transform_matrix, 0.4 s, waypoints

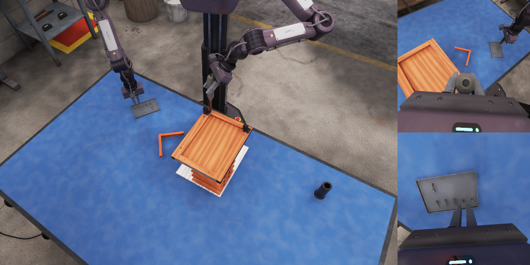R 327 -368 38, 0 1 -100, 56 -83 -1, 10. L 417 65 332, 30 -51 -80, -87 -50 -1, 29. Base. Camera 1208 247 1186, -54 -16 -83, -23 97 -4
right matrix: 0.830 0.558 -0.004 0.327 0.558 -0.830 0.005 -0.368 0.000 -0.007 -1.000 0.038; gripper: 0.010
left matrix: 0.394 -0.868 0.302 0.417 -0.699 -0.496 -0.514 0.065 0.596 -0.009 -0.803 0.332; gripper: 0.029
base: 0.000 0.000 0.000

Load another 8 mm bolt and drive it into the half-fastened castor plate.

left matrix: 0.396 -0.868 0.299 0.419 -0.699 -0.496 -0.515 0.066 0.595 -0.005 -0.804 0.332; gripper: 0.000
